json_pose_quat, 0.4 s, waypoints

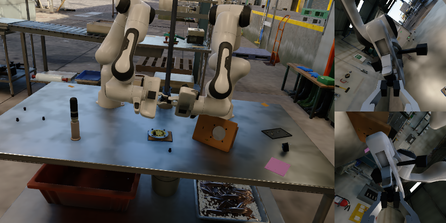R 471 9 992, -2 100 -7, -61 4 79, 10. L 471 36 990, 4 -100 7, -54 -8 -84, 10. Camera 1668 50 1460, -91 -2 -40, -6 99 9
{"right": {"position": [0.471, 0.009, 0.992], "rotation": [0.212, -0.240, 0.690, 0.649], "gripper": 0.010}, "left": {"position": [0.471, 0.036, 0.990], "rotation": [0.195, 0.205, -0.651, 0.704], "gripper": 0.010}}

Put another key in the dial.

{"right": {"rotation": [0.213, -0.239, 0.690, 0.649], "gripper": 0.000}, "left": {"position": [0.471, 0.036, 0.991], "gripper": 0.024}}
